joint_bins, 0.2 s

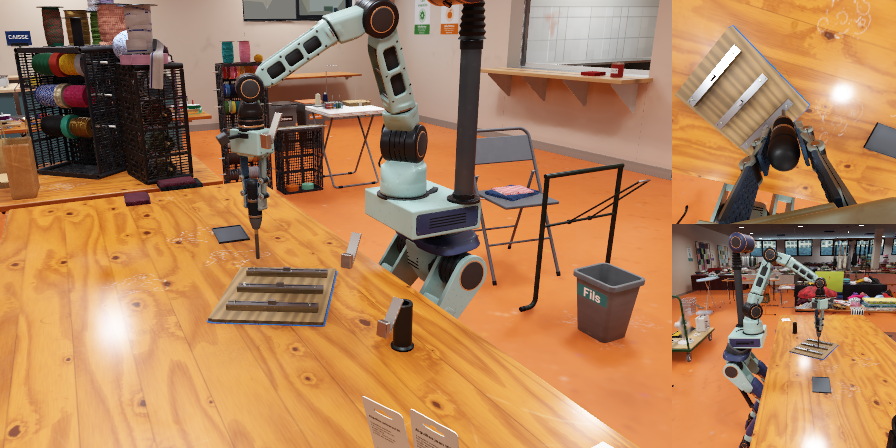R joints -37 19 -43 109 15 58 -43, 468 2 213, 1 -1 -100, 50 -87 1, 35. Torso joints 304. Base. Camera 881 1400 620, -39 -86 -31, -91 42 -2

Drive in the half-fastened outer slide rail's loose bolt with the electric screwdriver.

132 132 129 124 130 130 124 47 128 128 128 128
